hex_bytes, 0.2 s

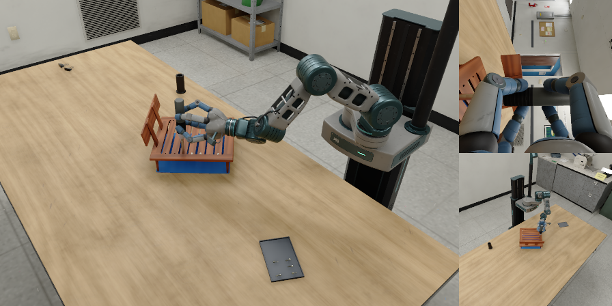R -161 763 1186, -97 -2 26, 19 -71 68, 42, tips 0 -31 156, 32 0 156, 0 30 156, -30 0 156. Base. Camera 1746, 0 61 79, 100 0 0

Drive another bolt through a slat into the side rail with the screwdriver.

800800800800800800D4D800800800800800800800800800800800800800800800
